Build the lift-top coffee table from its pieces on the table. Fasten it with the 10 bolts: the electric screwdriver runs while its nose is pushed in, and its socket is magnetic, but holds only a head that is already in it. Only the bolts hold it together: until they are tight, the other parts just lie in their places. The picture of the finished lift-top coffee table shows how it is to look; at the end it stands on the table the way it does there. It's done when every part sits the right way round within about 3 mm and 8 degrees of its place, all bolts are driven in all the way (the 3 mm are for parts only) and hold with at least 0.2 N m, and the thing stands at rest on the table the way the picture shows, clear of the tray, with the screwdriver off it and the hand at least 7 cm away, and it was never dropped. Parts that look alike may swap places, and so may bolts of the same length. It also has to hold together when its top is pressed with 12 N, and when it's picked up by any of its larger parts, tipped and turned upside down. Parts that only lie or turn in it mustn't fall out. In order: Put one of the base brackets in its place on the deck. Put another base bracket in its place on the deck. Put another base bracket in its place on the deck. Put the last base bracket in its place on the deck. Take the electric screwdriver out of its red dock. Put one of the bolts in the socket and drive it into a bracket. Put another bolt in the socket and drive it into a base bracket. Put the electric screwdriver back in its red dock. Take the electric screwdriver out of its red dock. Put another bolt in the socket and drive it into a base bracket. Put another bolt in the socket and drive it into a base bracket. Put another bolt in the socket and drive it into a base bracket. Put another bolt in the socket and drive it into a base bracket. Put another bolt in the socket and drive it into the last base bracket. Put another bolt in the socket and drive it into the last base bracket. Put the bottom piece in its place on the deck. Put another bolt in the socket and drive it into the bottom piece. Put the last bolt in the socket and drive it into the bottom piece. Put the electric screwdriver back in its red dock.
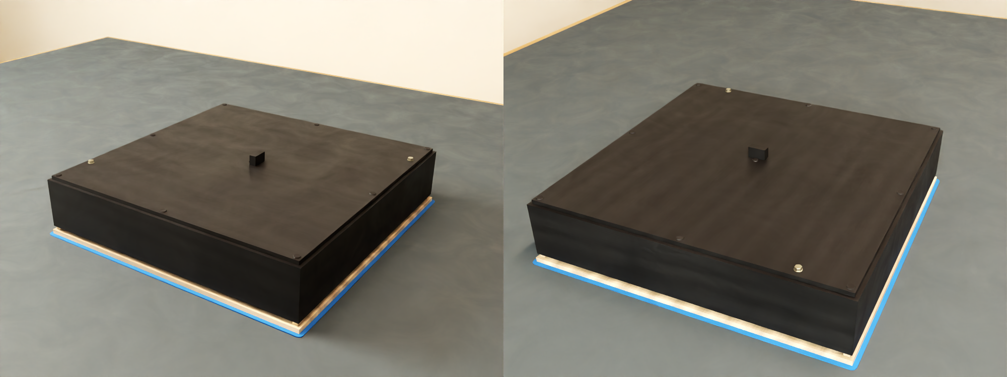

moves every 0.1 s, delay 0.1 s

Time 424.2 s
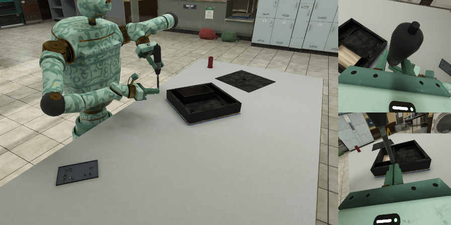C530 R487626524588520542543501410002e391604447 L489594522553565446430499429035e502553609

L499497500
hold
hold
hold
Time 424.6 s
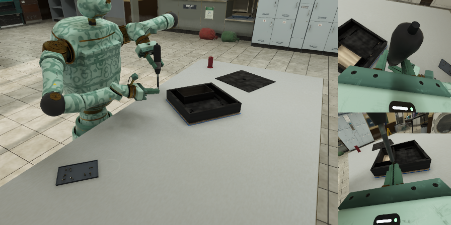C530 R487626524588520542543501410002e391604447 L489593521553565446430499429035e502553609

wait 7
L500499501
L501500502
L500500501
L499500500
L500500501
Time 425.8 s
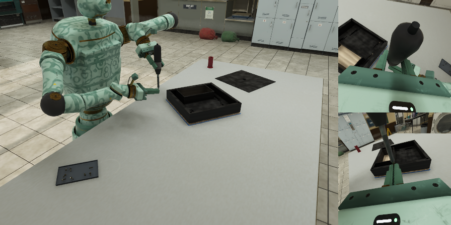C530 R487626524588520542543501410002e391604447 L489594522553565446430499429035e502553610

L501500502
L499500502
L497499501
L498498499
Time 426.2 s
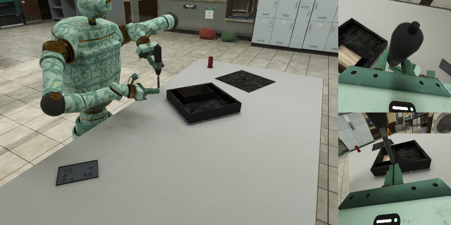C530 R487626524588520542543501410002e391604447 L489594522554565446430499429035e502554610

L500499499500501500500
L500499500499507500500
L498499502499515500500
L497499501500519499500
